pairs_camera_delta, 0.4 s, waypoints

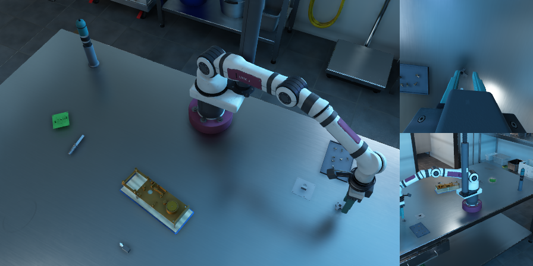R 464 227 1160, 4 61 79, -39 74 -55, 30. Camera 1128, 0 -58 -82

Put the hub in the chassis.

position x=+9 y=+3 z=+6 rotation rx=-0.4 ry=-0.5 rz=-1.6
